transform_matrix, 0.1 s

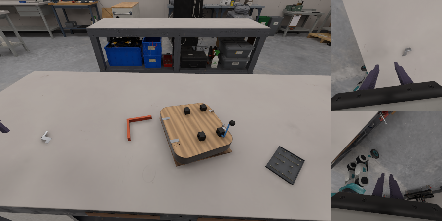R 110 -659 213, -36 34 -87, -68 -73 0, 18. L 453 595 164, -1 -14 -99, 100 -4 -1, 56. Base. Camera 154 3 558, 76 2 -65, 3 -100 0
right matrix: 0.637 -0.681 -0.363 0.110 -0.591 -0.733 0.338 -0.659 -0.496 -0.001 -0.869 0.213; gripper: 0.018
left matrix: 0.042 0.999 -0.011 0.453 0.989 -0.044 -0.140 0.595 -0.141 -0.005 -0.990 0.164; gripper: 0.056
base: 0.000 0.000 0.000

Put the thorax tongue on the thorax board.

right matrix: 0.636 -0.681 -0.363 0.110 -0.591 -0.733 0.338 -0.659 -0.496 -0.001 -0.868 0.213
left matrix: 0.016 1.000 -0.013 0.481 0.999 -0.016 -0.028 0.585 -0.028 -0.012 -1.000 0.136; gripper: 0.064
